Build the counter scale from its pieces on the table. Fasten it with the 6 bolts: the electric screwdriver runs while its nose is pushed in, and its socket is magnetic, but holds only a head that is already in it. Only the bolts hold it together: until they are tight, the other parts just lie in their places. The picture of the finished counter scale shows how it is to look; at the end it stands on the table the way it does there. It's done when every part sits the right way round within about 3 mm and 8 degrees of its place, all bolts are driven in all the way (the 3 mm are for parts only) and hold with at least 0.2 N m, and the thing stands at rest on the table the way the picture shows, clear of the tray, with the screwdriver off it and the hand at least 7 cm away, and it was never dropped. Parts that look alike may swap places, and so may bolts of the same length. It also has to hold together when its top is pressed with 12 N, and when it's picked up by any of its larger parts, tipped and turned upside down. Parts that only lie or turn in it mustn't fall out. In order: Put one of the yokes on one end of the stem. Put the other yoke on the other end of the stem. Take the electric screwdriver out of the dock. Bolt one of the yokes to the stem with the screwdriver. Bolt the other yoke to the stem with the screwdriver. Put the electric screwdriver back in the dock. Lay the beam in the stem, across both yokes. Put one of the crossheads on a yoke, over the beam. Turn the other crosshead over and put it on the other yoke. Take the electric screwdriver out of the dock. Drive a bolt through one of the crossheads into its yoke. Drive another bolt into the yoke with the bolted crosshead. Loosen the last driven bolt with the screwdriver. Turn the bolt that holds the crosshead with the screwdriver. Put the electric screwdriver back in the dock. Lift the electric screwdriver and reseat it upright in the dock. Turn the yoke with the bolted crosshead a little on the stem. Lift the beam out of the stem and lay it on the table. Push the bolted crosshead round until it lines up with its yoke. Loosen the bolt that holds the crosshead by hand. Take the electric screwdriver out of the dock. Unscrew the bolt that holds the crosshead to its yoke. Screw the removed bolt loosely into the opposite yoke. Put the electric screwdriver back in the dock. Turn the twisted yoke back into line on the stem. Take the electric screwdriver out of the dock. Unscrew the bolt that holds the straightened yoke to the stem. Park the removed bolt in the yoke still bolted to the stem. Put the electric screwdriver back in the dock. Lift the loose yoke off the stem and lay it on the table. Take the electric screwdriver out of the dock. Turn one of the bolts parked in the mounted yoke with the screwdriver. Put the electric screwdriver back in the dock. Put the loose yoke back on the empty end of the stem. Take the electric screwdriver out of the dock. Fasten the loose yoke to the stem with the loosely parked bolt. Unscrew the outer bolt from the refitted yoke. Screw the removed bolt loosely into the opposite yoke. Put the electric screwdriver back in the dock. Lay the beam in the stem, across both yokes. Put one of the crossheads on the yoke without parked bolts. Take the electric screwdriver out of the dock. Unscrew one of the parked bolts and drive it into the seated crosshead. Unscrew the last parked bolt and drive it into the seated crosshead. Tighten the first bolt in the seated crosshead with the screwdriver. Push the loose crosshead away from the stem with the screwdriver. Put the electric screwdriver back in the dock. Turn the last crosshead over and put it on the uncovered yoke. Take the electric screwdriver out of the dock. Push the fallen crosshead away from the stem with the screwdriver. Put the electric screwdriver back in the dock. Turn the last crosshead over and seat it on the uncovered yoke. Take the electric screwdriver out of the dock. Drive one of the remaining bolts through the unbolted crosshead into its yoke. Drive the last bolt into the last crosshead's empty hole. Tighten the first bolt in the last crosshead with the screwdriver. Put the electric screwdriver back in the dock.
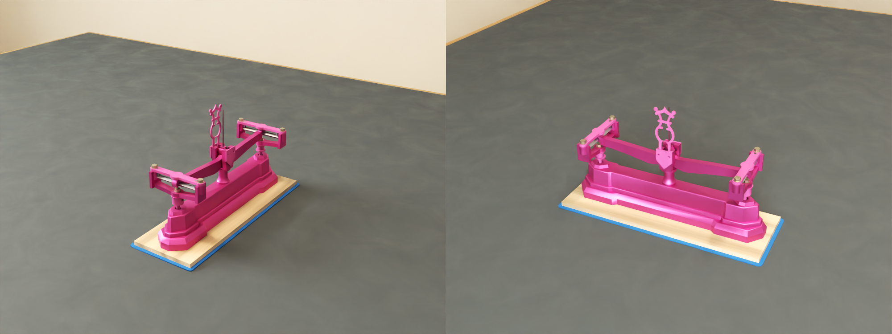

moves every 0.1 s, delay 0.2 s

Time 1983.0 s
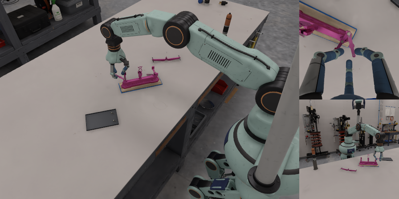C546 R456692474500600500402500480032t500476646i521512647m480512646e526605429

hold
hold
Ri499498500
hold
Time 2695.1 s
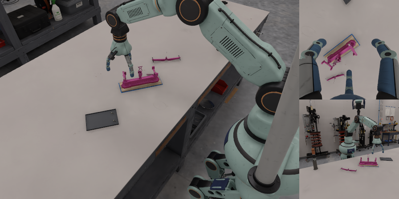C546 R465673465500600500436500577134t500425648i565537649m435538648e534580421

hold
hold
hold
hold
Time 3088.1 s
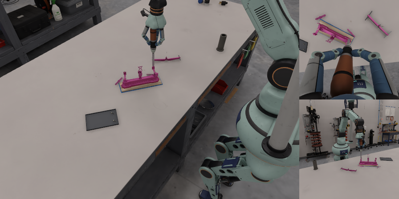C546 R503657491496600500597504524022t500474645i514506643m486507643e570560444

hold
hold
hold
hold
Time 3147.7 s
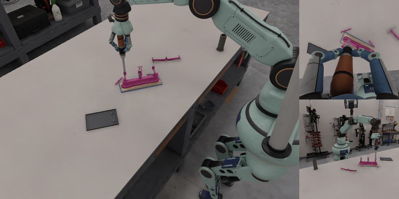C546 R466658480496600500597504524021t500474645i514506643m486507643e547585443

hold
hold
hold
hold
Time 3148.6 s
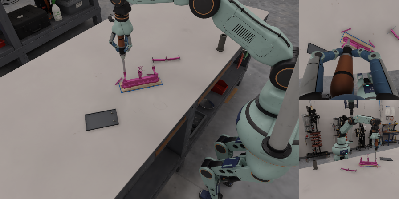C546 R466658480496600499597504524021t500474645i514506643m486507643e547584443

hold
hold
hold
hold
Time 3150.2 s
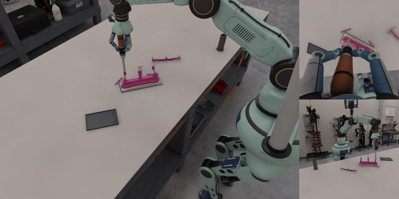C546 R466658480496600499597504524021t500474645i514506643m486507643e547585443

hold
hold
Rm521481483
hold
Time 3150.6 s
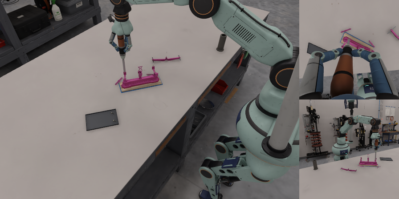C546 R466658480496600499597504524021t500474645i514506643m486507643e547585443

hold
hold
hold
hold
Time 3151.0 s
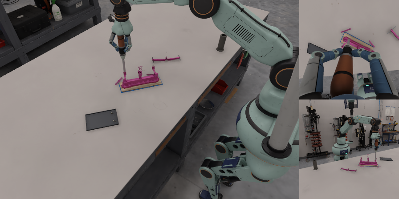C546 R466658480496600499597504524021t500474645i514506643m486507643e547585443

hold
Ri477481480
hold
hold
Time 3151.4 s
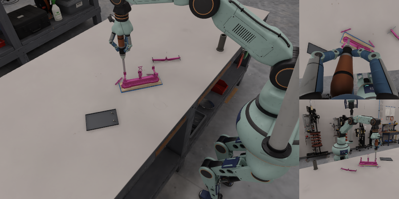C546 R466658480496600499597504524021t500474645i514506643m486507643e547585443

hold
hold
hold
hold
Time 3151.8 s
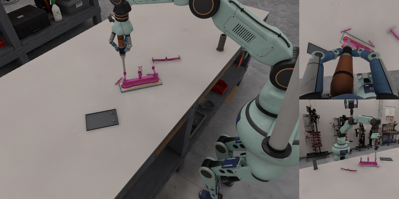C546 R466658480496600499597504524021t500474645i514506643m486507643e547585443

hold
hold
hold
hold
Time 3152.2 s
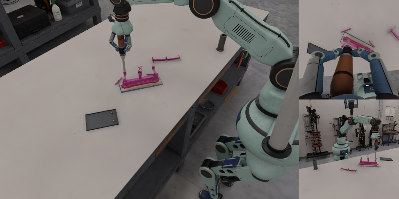C546 R466658480496600499597504524021t500474645i514506643m486507643e547585443

hold
hold
hold
hold
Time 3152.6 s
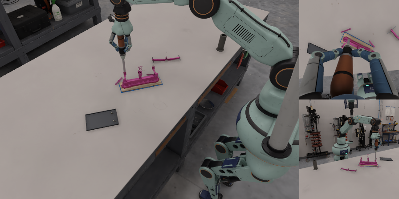C546 R466658480496600499597504524021t500474645i514506643m486507643e547585443

hold
hold
hold
hold
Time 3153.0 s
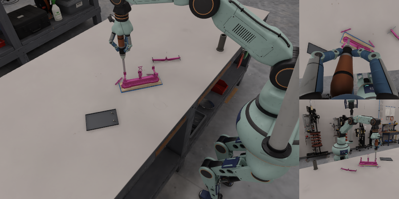C546 R466658480496600499597504524021t500474645i514506643m486507643e547585443

hold
hold
hold
hold
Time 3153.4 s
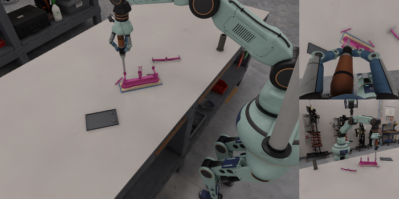C546 R466658480496600499597504524021t500474645i514506643m486507643e547585443

hold
hold
hold
hold
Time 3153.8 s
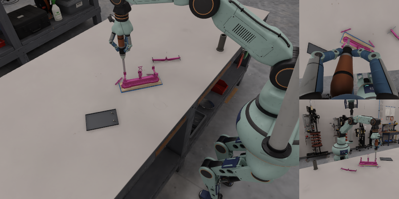C546 R466658480496600499597504524021t500474645i514506643m486507643e547585443

hold
hold
hold
hold
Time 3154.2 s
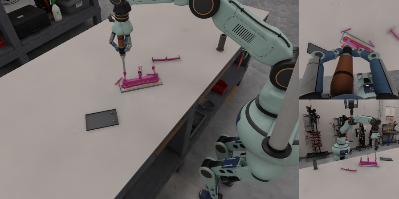C546 R466658480496600499597504524021t500474645i514506643m486507643e547585443

hold
hold
hold
R500498501
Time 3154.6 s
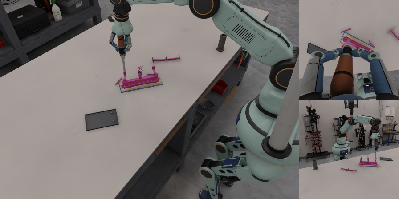C546 R466658480496600499597504524021t500474645i514506643m486507643e547585443

hold
hold
hold
hold
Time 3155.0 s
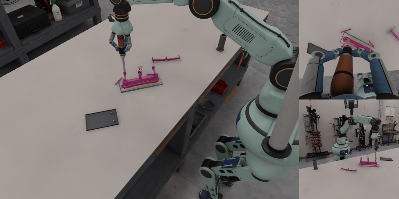C546 R466658480496600499597504524021t500474645i514506643m486507643e547585443

Rm521481482
hold
hold
hold
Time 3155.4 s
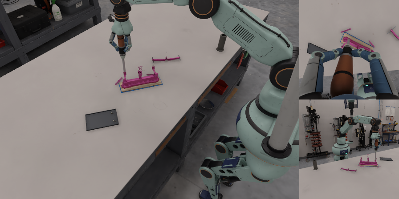C546 R466658480496600499597504524021t500474645i514506643m486507643e547585443

hold
hold
hold
hold
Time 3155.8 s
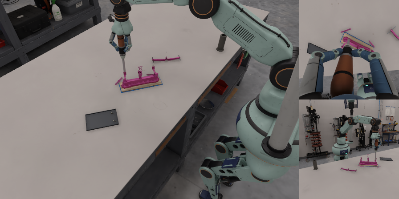C546 R466658480496600499597504524021t500474645i514506643m486507643e547585443

hold
hold
hold
hold
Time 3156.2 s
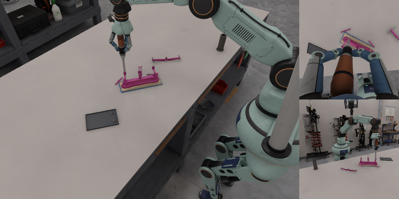C546 R466658480496600499597504524021t500474645i514506643m486507643e547585443

hold
hold
hold
hold
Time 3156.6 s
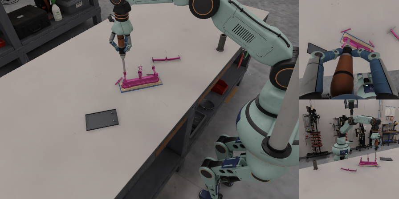C546 R466658480496600499597504524021t500474645i514506643m486507643e547585443

hold
R501497500
hold
R500497500
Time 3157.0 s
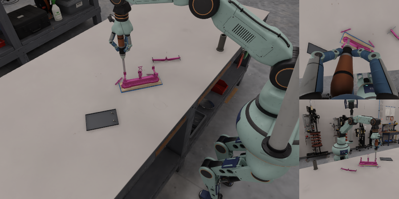C546 R466658480496600499597504524021t500474645i514506643m486507643e547585443

hold
hold
hold
hold
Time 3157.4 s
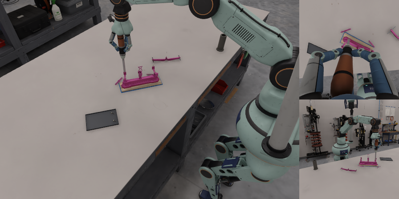C546 R466658480496600499597504524021t500474645i514506643m486507643e547585443

hold
hold
hold
hold
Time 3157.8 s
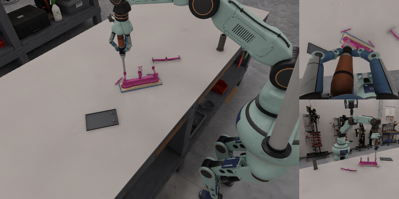C546 R466658480496600499597504524021t500474645i514506643m486507643e547585443

hold
hold
hold
hold
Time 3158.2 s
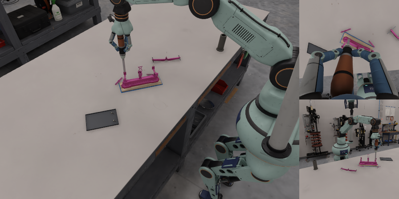C546 R466658480496600499597504524021t500474645i514506643m486507643e547585443

hold
hold
hold
hold
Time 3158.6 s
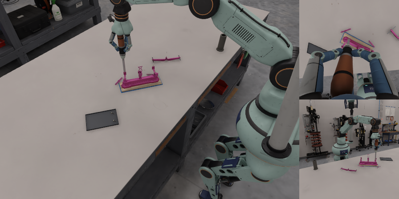C546 R466658480496600499597504524021t500474645i514506643m486507643e547585443

hold
hold
hold
hold
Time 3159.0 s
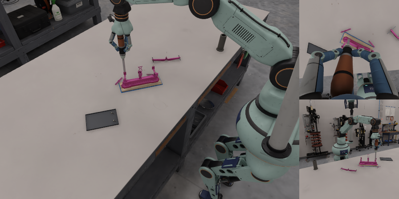C546 R466658480496600499597504524021t500474645i514506643m486507643e547585443

hold
R500497499
hold
hold
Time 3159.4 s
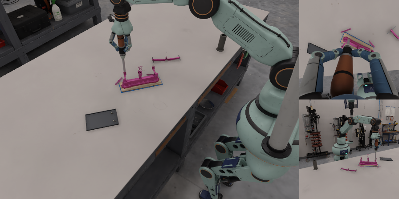C546 R466658480496600499597504524021t500474645i514506643m486507643e547585443

hold
hold
hold
hold
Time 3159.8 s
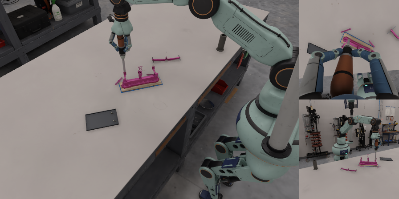C546 R465658480496600499597504524021t500474645i514506643m486507643e547585443

hold
hold
hold
hold
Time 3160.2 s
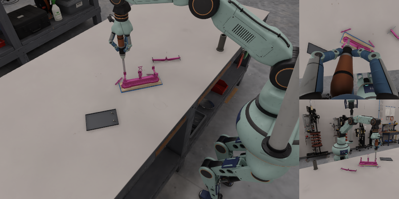C546 R465658480496600499597504524021t500474645i514506643m486507643e547585443

hold
hold
R500496500
hold
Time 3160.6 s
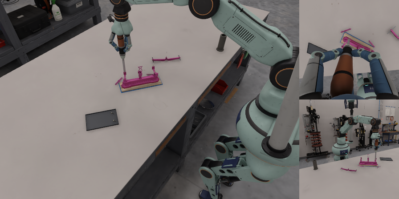C546 R465658480496600499597504524021t500474645i514506643m486507643e547585443

R501496500m522481482
Rt500529484
R500499500
hold
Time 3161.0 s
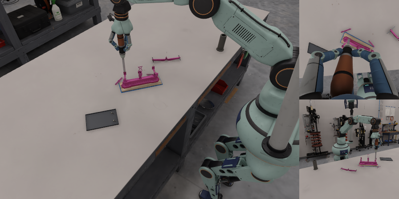C546 R466657480496600500597504524021t500474645i514506643m486506643e547585443

Rt500530483
hold
Rt500529484
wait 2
Rt500530483
hold
R500498500t500529484
hold
R501498500
R501497500t500530483
hold
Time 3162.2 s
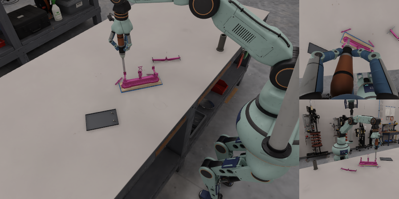C546 R465656480496600499597504524021t500474645i514506643m486506643e547585443

R500497500t500529484
hold
R500497500
hold
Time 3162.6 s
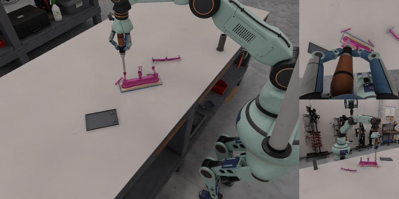C546 R466656480496600499597504524021t500474645i514506643m486507643e547584443

Rt500530483
hold
Rt500529484
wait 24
Ri478481480
hold
hold
hold
hold
hold
hold
Rm522482481
hold
hold
hold
hold
hold
hold
R500497500
R500494500
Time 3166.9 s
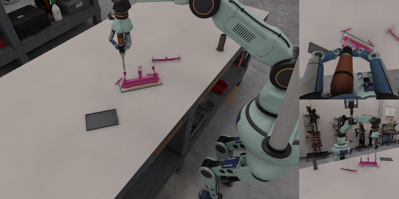C546 R466655480496600499597504524021t500474645i514506643m486507643e547584443

R503492501500501500500
R508490502
R516488504500502500500
R525488506499503500500
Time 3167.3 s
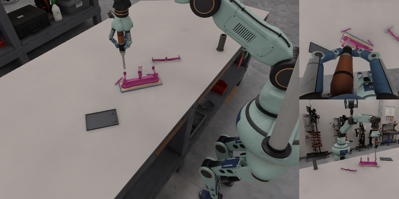C546 R467652480496600500597504523021t500474645i514506643m486507643e548582443

R534492509499504500500
R541497511500505500500
R544502511500505500500
R545506511500506500500
